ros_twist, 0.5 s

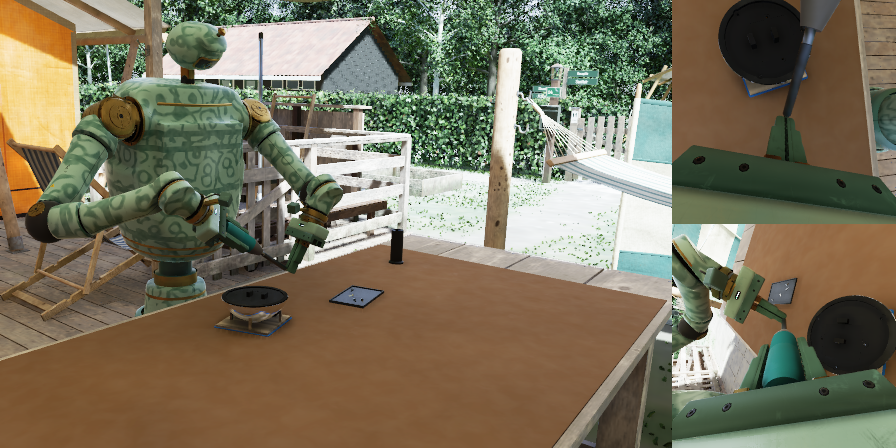R 434 -142 188, 20 79 -59, 58 -57 -58, 37. L 467 -8 100, -12 -46 -88, -97 25 0, 2. Base. Camera 1463 -1126 522, -60 78 -20, 79 61 3

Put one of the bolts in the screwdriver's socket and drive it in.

right_twist: {linear: {x: -0.003, y: -0.007, z: 0.003}, angular: {x: 0.00, y: 0.00, z: 0.00}}
right_gripper: {position: 0.028}
left_twist: {linear: {x: 0.001, y: 0.000, z: 0.000}, angular: {x: 0.00, y: 0.00, z: 0.00}}
left_gripper: {position: 0.000}
cmd_vel: {linear: {x: 0.000, y: 0.000}, angular: {z: 0.000}}
